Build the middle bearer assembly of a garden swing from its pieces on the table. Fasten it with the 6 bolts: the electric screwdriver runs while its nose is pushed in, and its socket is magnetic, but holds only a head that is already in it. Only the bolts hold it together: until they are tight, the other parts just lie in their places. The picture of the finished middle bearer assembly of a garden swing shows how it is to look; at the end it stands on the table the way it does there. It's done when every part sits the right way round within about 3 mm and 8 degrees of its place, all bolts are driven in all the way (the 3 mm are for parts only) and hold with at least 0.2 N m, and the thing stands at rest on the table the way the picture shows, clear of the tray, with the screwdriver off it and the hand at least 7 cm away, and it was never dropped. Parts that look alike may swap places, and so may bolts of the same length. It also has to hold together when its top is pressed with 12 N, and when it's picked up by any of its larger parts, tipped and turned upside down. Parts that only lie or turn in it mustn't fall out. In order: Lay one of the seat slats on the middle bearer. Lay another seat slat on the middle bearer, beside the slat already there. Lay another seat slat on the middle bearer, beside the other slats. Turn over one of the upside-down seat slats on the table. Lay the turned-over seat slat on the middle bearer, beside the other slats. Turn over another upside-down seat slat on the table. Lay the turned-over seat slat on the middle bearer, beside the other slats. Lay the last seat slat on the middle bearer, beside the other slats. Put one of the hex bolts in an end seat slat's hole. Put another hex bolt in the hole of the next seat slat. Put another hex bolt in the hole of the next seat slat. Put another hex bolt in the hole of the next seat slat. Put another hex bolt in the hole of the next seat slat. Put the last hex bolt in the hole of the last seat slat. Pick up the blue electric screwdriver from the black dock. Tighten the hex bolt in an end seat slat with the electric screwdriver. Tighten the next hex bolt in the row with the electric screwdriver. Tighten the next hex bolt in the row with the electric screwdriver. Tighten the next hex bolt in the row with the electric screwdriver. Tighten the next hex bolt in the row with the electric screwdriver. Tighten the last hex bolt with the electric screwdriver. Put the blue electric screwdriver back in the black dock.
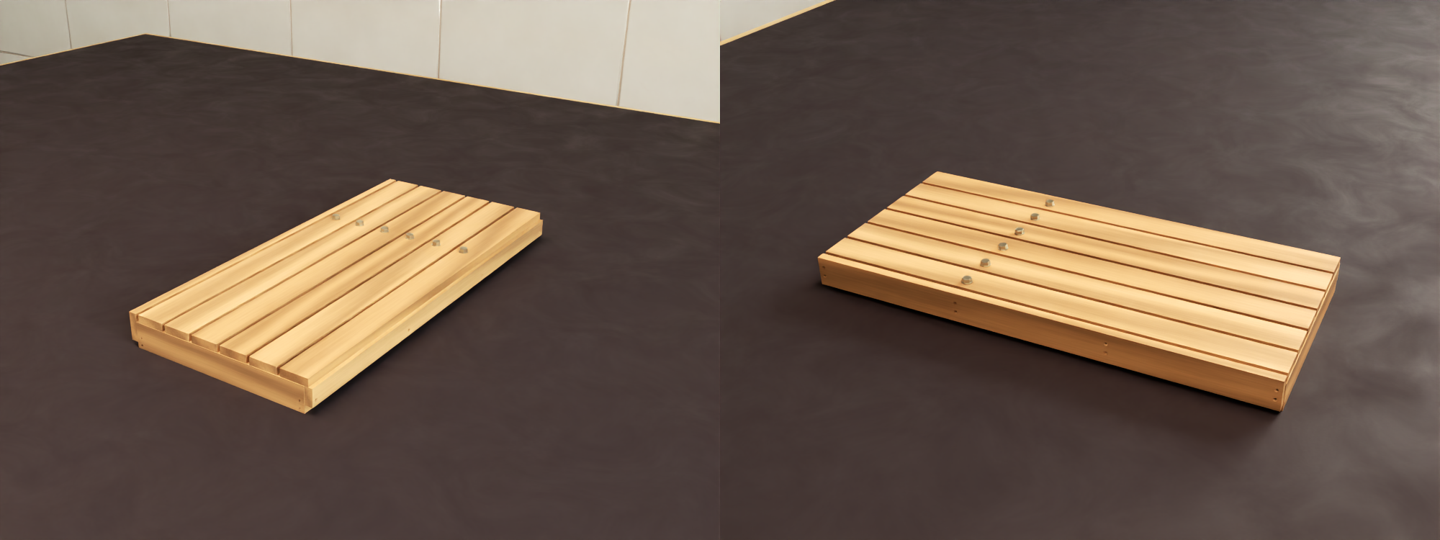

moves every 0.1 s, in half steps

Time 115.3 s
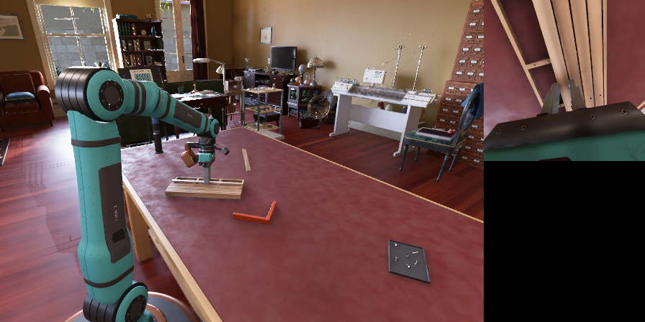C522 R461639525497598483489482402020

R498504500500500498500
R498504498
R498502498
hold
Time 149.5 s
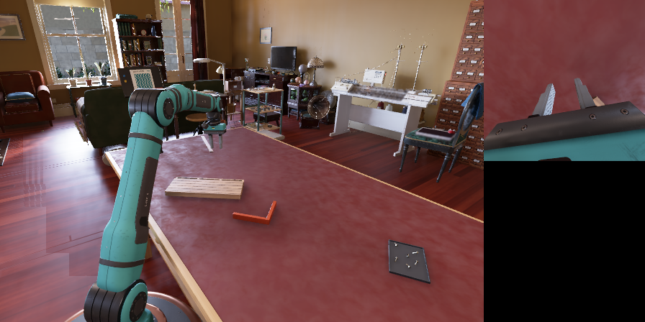C522 R465630609505600498403505525039

R504498618503436505500
R505498608503440506504
R504500592500450506500
R504500573500460504500
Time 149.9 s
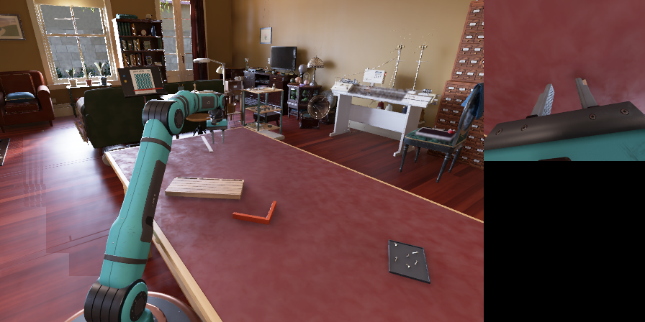C522 R466630631501600500401501484043

R502500549499472504497
R503498531502482502500
hold
hold
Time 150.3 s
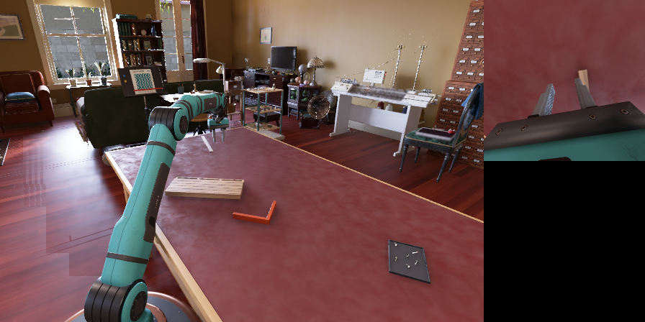C522 R466631639500600500405500470040

R501496498500500500500
hold
hold
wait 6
B501501500
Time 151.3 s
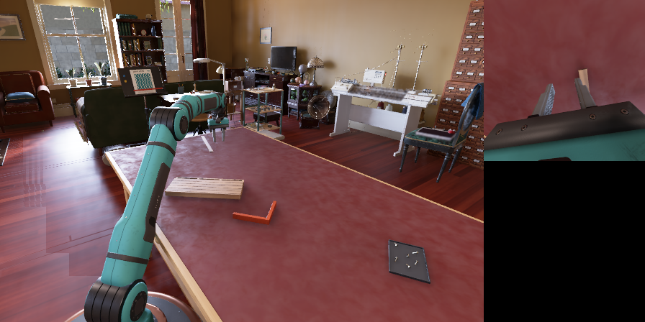C522 R466631639500600500405500470040

B505507500
B512519500
B520532500
B527543500
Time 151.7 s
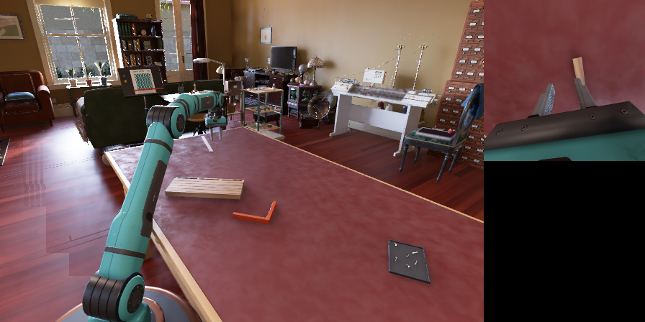C522 R460631648500600500405500470040

B531549500
R498496499 B532549500
B529545501
B524537501
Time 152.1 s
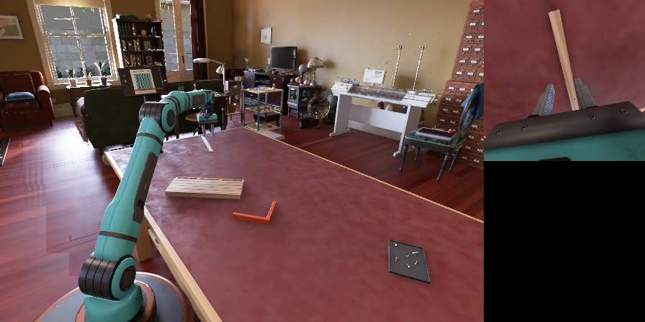C522 R447631667500600500405500470040

B516525500
B507511500
hold
hold
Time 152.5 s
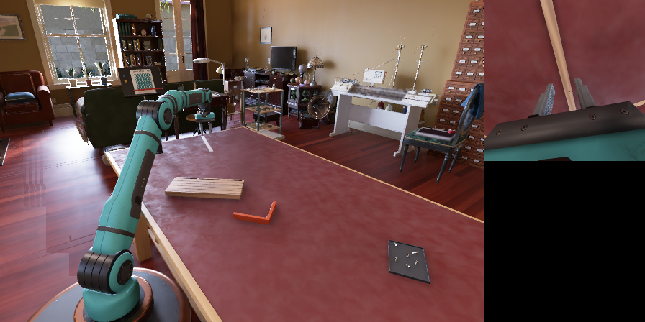C522 R444631671500600500405500470040

hold
hold
hold
hold
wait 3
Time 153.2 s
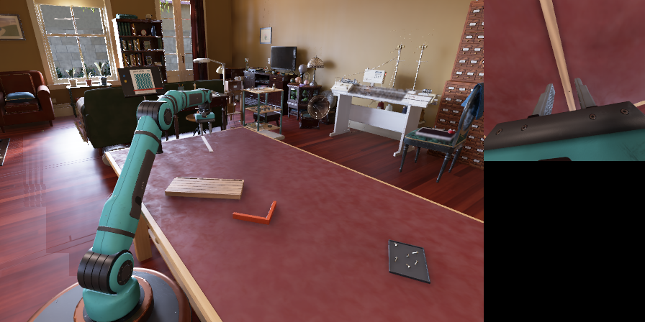C522 R444631671500600500405500470040

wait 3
R501500498
R501504498
R500512500
R500518500
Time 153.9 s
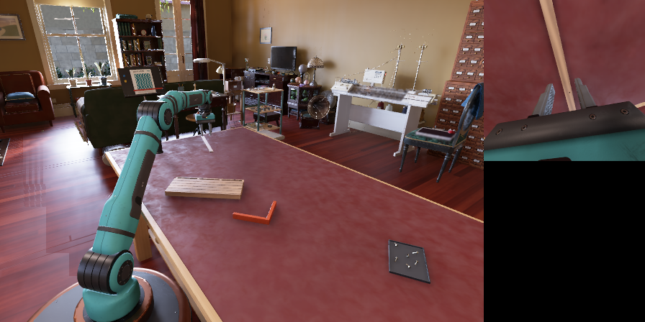C522 R444632672500600500405500470040

R500524500
R501524498
R501520498
R501514496
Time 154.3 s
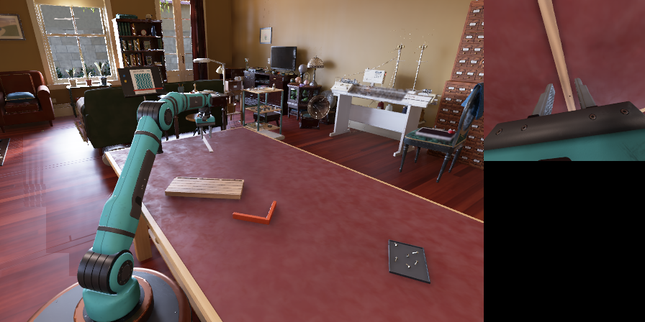C522 R444637672500600500405500470040

R501508496
hold
R501498498
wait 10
R501498498
R501504498501502503500
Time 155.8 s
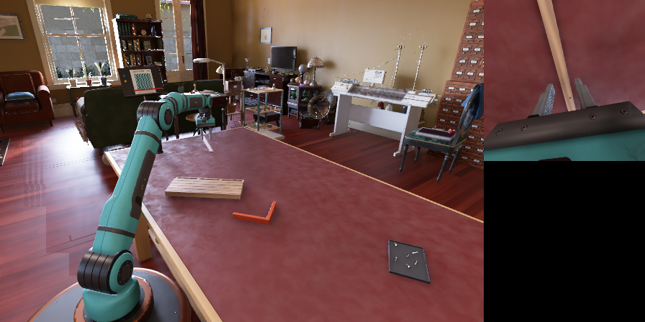C522 R444638672500600500405500470040

R501512498501502503497
R501522496
R501526496500500500497
R501526496
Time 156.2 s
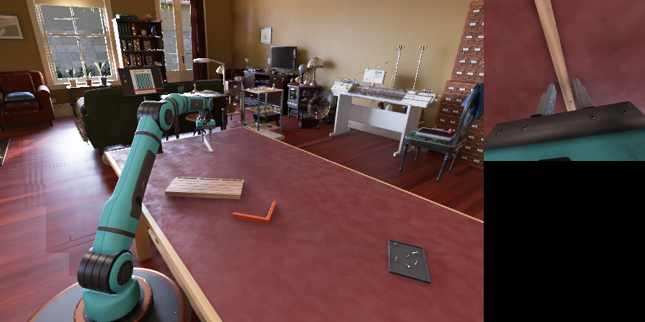C522 R444642671499600500404499471034

R501520498500500500497
R501514498
R501506498502500501497
R501502498
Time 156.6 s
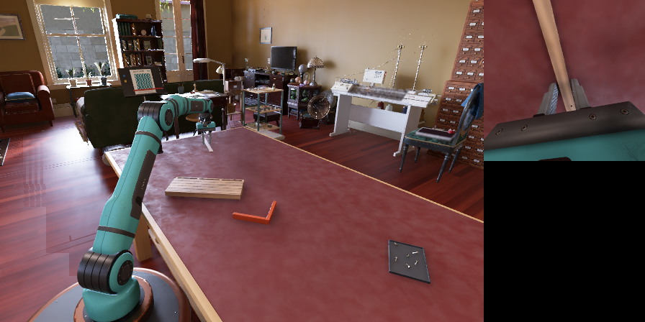C522 R444645672499600501404499471028

hold
R501498498500500500500
R501498498500500500497
hold
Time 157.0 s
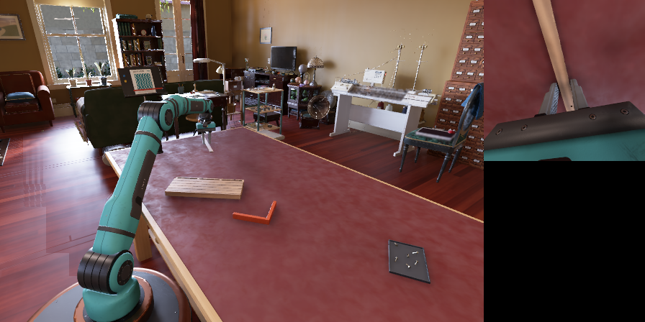C522 R444645672499600501404499471025

R501496498500500500497
hold
R501496498500500500497
hold
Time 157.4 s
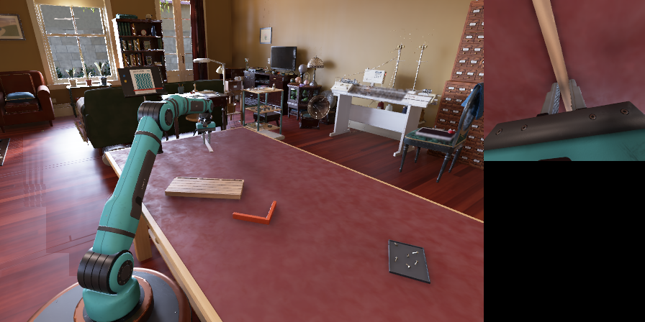C522 R444645672499600501404499471020

R501498498500500500497
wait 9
R501496498
R501490498
R501478496
R502460494
R501442490
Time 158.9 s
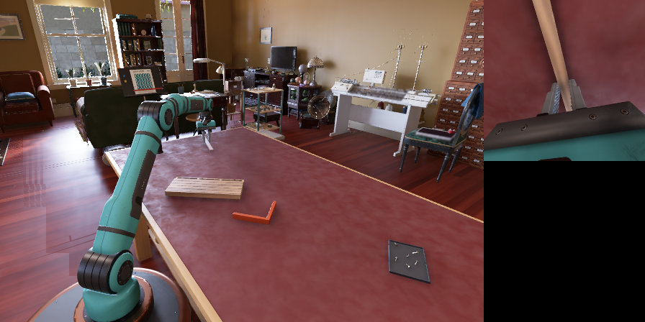C522 R444641671499600501404499471020

R503434476500496500500
R504434459499490502500
R507444435499484502500
R511456415499480502500
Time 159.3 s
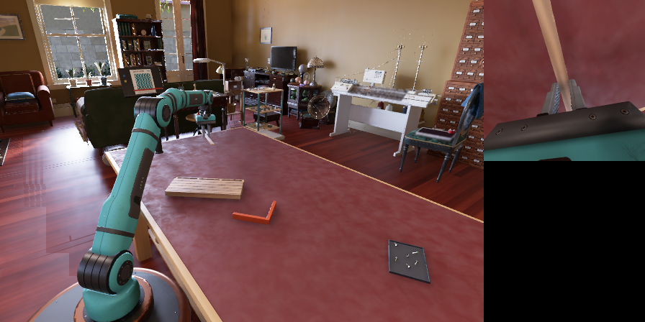C522 R445631664498600500406499465020

R515472393499474502500
R516484377499470504500
R516492369498468504500
R517496368498468504500
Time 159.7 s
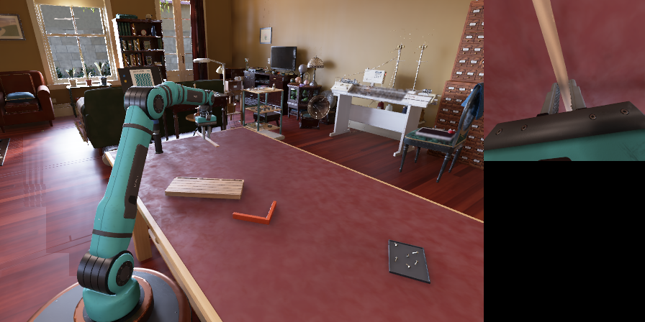C522 R448629643497600500414497449020

R518498366498468503500
R519498365498468503500
R515498367498468503500
R515496367496468502500
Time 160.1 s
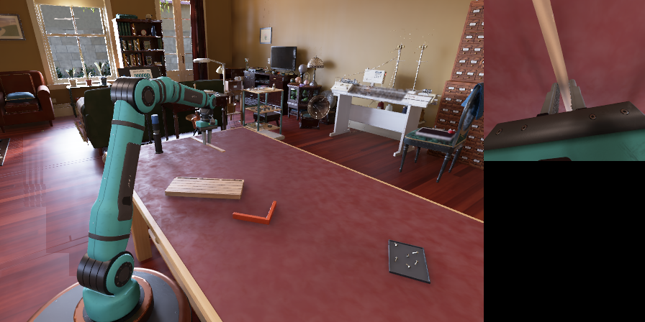C522 R451629620495600498426495433020

R514496370495468503500
R518494371494468503500
R517496370497468503500
R518498368497468503500
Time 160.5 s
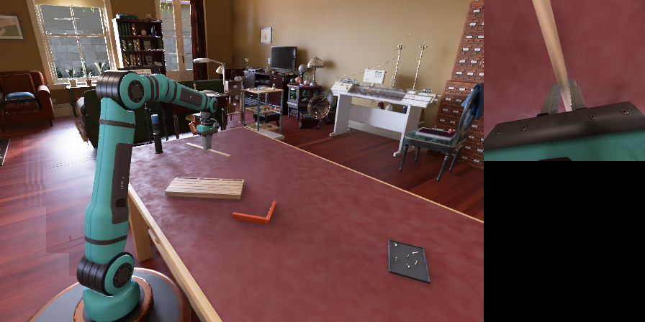C522 R454629598494600495440493420020

R517498367497468502500
R518498367496468501500
R517500366496468500500
R516500367496468500500
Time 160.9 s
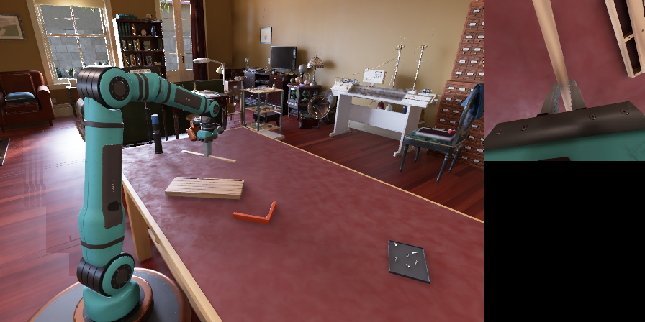C522 R457629575495600493457491410020

R514498369495468503500
R515496373495468502500
R516496376494470502500
R517498380496470499500
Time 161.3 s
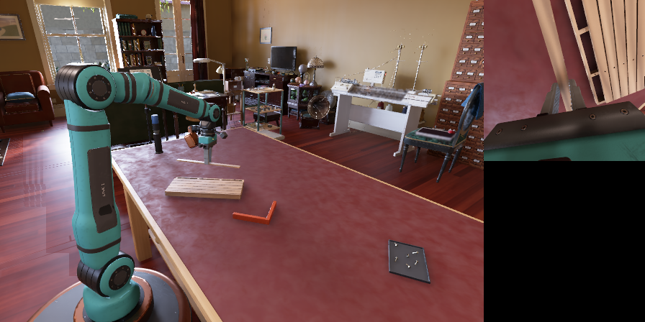C522 R459629553495599490475489404020

R515506392496474499500
R512514411496478499500
R508524437496486501500
R506526459498492500500
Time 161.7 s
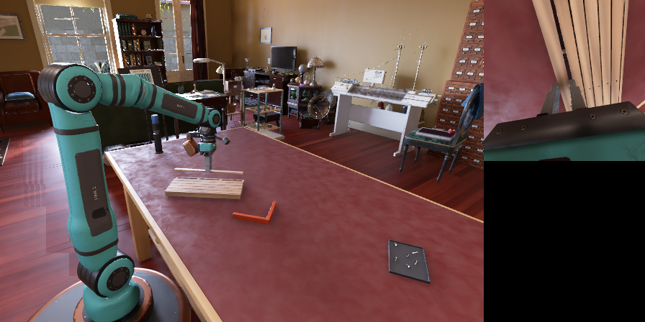C522 R461632539497599488487487402020

R503526479498496500500
R501520490
R502512498
R500506498
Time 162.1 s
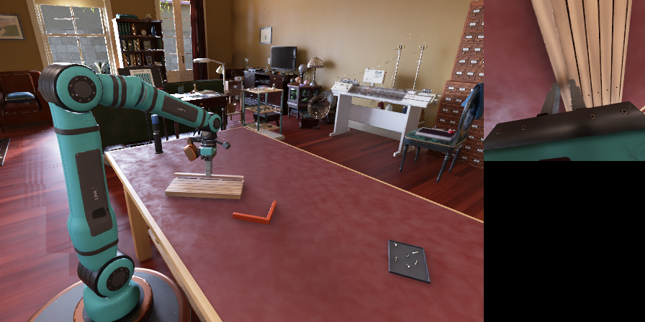C522 R462636536497599487489486402020

hold
hold
R500498500
hold
hold
